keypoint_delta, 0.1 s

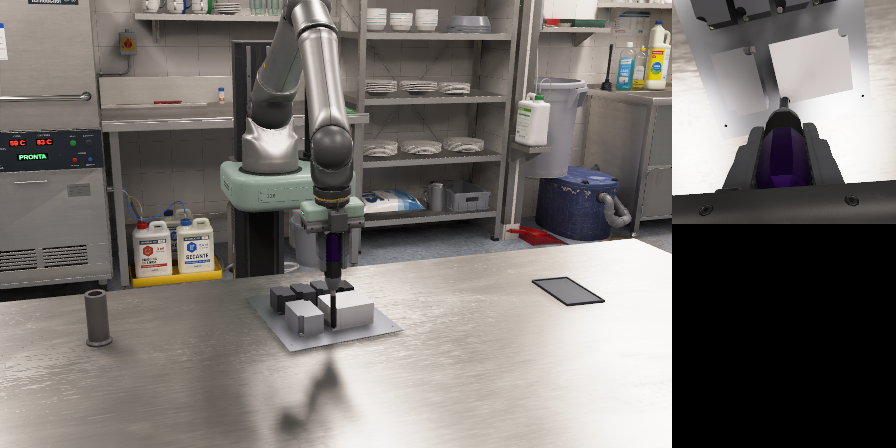R 1 445 1227, 2 100 6, 95 -4 29, 31. Base. Camera 595, 0 29 96, 100 -2 0

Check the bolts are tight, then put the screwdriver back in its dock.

R500501499530499506470501493 B500500500
